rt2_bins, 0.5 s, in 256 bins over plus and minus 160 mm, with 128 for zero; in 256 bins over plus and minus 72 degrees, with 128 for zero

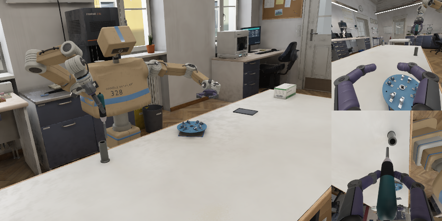R 388 -306 277, 10 34 -93, -96 28 0, 24, tips 0 -19 145, 0 21 145. L 454 334 201, 42 -91 1, -91 -42 0, 43, tips 0 30 130, 0 -30 131. Base. Camera 1521 -838 643, -74 60 -31, 64 76 -7

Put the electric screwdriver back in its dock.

0 115 118 125 127 128 129 237 128 128 128 128 128 128 128 128 128 128 128 128 167 128 128 128 128 128 128 128 128 128
